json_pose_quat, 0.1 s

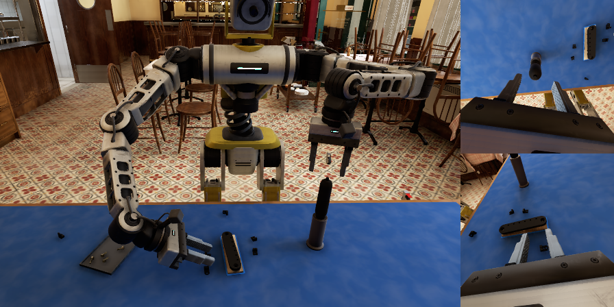R 494 -125 53, -13 83 -54, 99 16 0, 34. L 409 172 245, 0 0 -100, -34 -94 0, 62. Base. Camera 1024 -98 588, -90 4 -44, 4 100 2
{"right": {"position": [0.494, -0.125, 0.053], "rotation": [0.364, -0.570, -0.668, -0.311], "gripper": 0.034}, "left": {"position": [0.409, 0.172, 0.245], "rotation": [0.002, 0.985, -0.173, 0.001], "gripper": 0.062}, "base": [0.000, 0.000, 0.000]}

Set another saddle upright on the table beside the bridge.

{"right": {"position": [0.470, -0.119, 0.063], "rotation": [0.343, -0.602, -0.647, -0.318], "gripper": 0.030}}
